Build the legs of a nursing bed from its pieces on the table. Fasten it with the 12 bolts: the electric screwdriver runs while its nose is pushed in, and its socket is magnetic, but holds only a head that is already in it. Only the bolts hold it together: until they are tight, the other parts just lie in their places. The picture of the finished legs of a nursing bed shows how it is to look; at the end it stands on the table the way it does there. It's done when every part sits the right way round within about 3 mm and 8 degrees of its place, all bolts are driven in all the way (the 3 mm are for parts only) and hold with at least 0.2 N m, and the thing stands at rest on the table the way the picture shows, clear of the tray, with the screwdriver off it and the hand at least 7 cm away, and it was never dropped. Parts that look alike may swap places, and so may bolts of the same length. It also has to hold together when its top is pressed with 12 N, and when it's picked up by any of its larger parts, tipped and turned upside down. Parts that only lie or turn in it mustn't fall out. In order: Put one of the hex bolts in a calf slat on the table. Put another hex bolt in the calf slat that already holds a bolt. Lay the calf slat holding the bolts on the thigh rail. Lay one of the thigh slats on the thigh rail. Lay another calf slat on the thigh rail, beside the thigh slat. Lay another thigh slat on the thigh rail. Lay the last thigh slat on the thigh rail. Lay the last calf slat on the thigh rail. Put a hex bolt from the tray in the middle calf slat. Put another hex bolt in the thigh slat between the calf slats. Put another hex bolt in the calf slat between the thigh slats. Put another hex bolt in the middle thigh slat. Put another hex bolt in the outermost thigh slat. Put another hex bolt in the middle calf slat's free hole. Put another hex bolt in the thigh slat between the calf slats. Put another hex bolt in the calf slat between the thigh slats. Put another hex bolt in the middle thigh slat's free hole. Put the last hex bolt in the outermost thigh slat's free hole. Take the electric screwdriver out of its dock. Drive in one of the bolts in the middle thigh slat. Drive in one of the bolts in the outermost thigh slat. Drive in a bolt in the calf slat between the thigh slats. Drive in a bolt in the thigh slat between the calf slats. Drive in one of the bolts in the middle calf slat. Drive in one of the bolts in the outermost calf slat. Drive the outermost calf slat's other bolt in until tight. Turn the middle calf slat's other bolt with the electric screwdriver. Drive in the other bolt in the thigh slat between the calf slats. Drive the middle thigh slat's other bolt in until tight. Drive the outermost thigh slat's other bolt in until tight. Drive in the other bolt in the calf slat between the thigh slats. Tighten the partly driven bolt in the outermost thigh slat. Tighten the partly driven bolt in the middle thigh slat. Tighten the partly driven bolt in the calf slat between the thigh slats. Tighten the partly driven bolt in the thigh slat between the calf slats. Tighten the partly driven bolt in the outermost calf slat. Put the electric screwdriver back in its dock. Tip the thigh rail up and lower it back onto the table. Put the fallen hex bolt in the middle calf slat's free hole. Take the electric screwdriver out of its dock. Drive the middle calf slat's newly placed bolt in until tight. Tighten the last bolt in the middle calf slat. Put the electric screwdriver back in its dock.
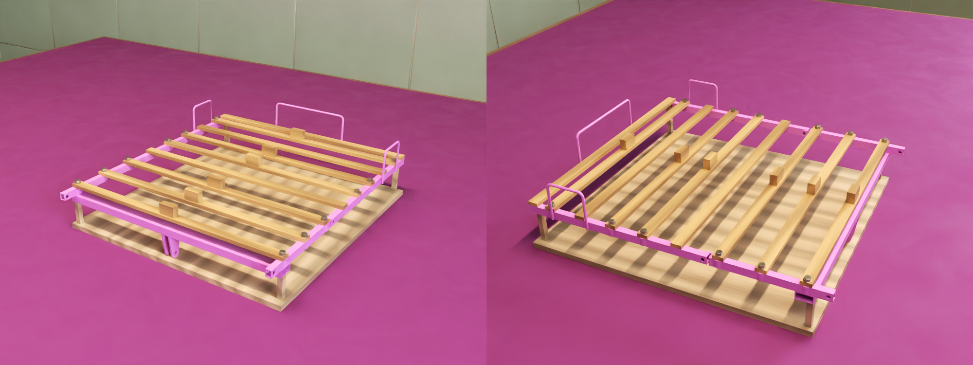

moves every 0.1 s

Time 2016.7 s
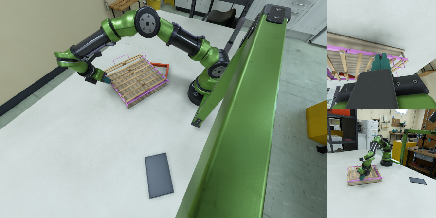C561 R423616359513591539406499535006e488541351

R501501499
R502501500
hold
hold
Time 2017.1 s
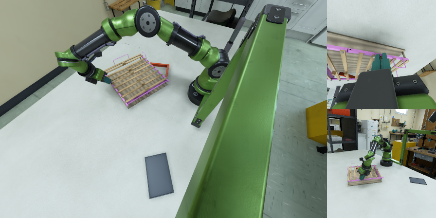C561 R423616359513591538406499535006e489541351

R500501502
R499502502
hold
R499501500
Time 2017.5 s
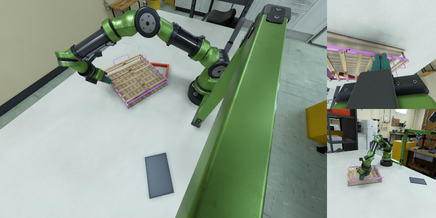C561 R423617359514591538406499535006e488541351

R498500500
R499500499
hold
R501499499
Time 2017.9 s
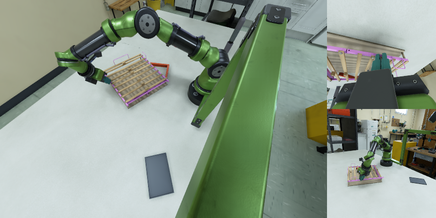C561 R423617359514591538406499535006e488542351

R501499500
R501500501
R500501501
hold
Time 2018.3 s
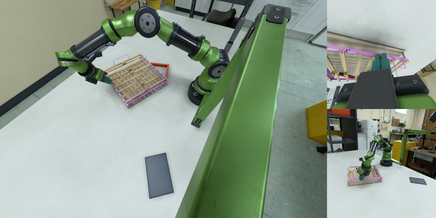C561 R423617359514591538406499535006e488541351

hold
hold
hold
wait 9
R499500501
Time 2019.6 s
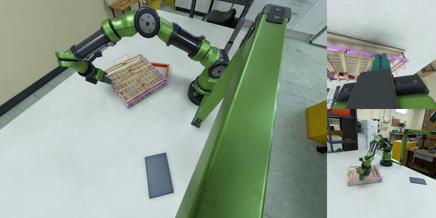C561 R423617359514591538406499535006e488541351

R499501502
R499501502
R499501502
R499501502
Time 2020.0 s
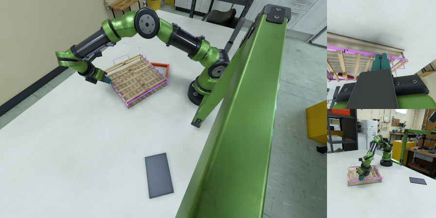C561 R423617360513591538406499535006e488542352

R498501502
R498501502500500500505
hold
hold
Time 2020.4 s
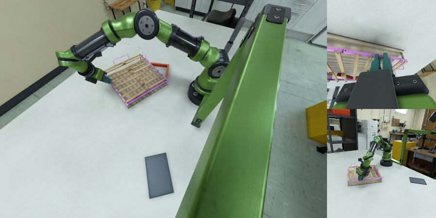C561 R422618361514591538406499535011e488543352

hold
hold
hold
hold
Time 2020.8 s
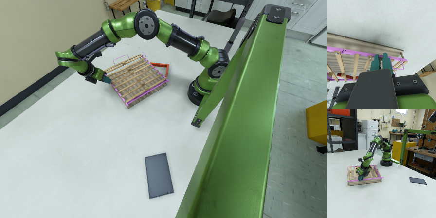C561 R422617361514591538406499535011e488543352

hold
hold
hold
hold
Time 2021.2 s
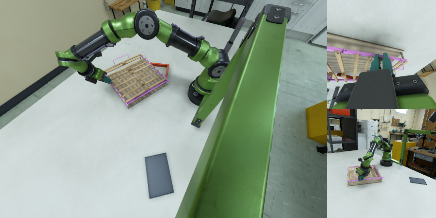C561 R422617361513591538406499535011e488543352

hold
hold
hold
hold
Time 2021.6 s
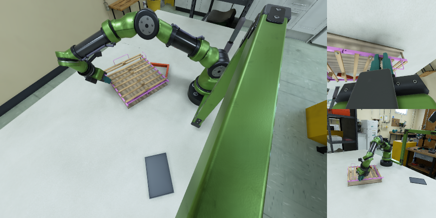C561 R422617361513591538406499535011e488543352

hold
hold
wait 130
R500499500
R501494500500499500500e502497504
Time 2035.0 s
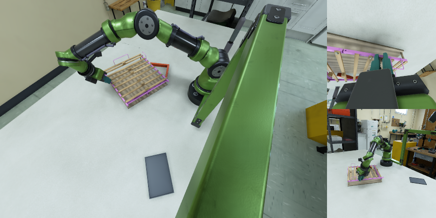C561 R422617361514591538406499535011e488543352

R503487499499498501540
R508476499497494502540
R514465498494490503540
R519457497492487504540
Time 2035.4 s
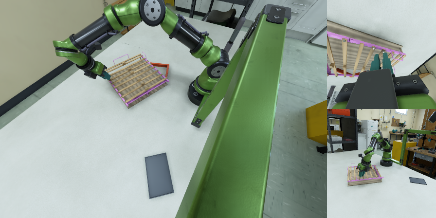C561 R425608360508593535404498527015e494533356

R523455495491485504540
R524456495491484504500
R523457496491485504500
R523456496491486503500
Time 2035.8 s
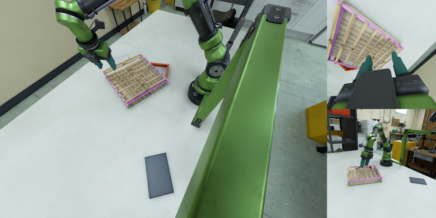C561 R434591359496597525400494507055e512515361

R523457499490487503500
R521464511491495503500
R518474525493506503500
R516485538494516504500
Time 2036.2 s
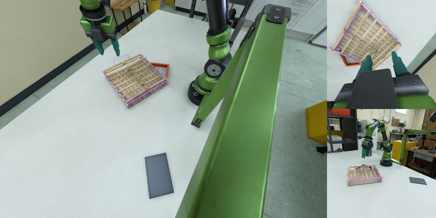C561 R444574363488599510401489499055e528507363

R516492548495522505500
R518494552496525505500
R519494552497526505500
R521495550498525505500
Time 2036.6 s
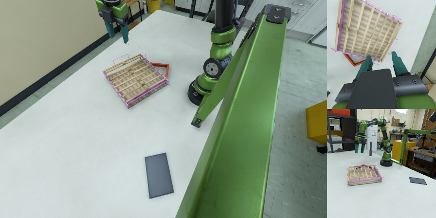C561 R451571384484598509408482534055e536504364

R522495548499525506500
R524495545499525506500
R526494544500524506500
R530492544500524506500
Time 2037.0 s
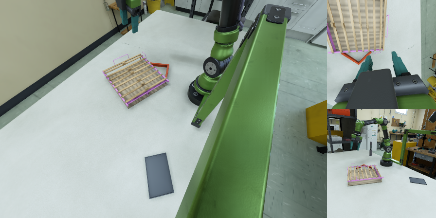C561 R461568403479597514427475564055e543502362

R534491544501525506500
R537492542502526506500
R538493538502526506500
R540492536503526506500
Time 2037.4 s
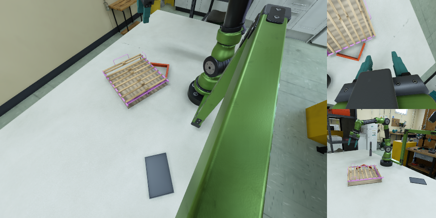C561 R475565419477595523454469583055e549500358

R542491536504527506500
R545491534505527505500
R548492531505527505500
R550493529505527504500
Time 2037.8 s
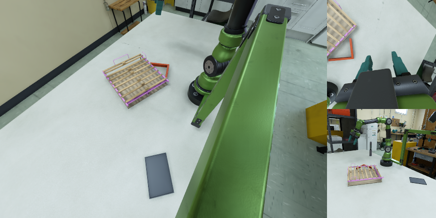C561 R496561435482591538498461592055e553500352

R551493526506526504500
R550493522506526503500
R550493519506525502500
R552493517507526501500
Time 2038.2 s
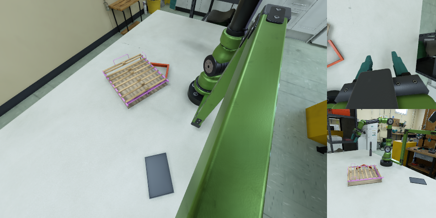C561 R517558445494586551534454582055e556499348

R554494515507527501500
R555496510505527502500
R555500505502527503500
R555508500499527505500
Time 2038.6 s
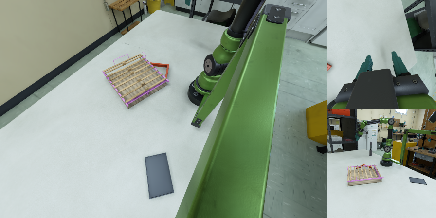C561 R540557450513582555564450559055e557499345

R555515495496527507500
R553518491495526508500
R551519489495526509500
R550521487496526510500
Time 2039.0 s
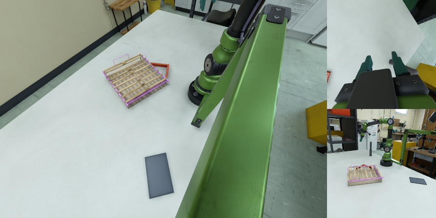C561 R563564447522587543587462532055e558499346

R548522484498526511500
R545520482499526511500
R543518480500525511500e507500499
R543518477501525511500
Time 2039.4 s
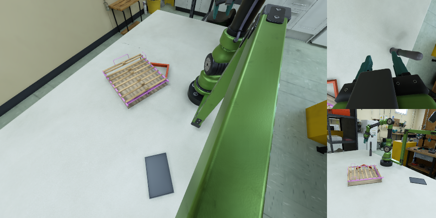C561 R583573439522592533598478496055e559499346

R543519475502526511500
R543520473502527511500
R538519473503526510500e506500497
R528515479503520507500
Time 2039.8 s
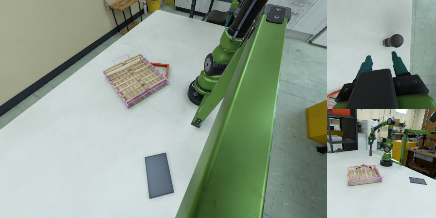C561 R600581428518594528591495459055e561499345

R517509486502513504500
R509504493501506502500
hold
R500500500500500500500
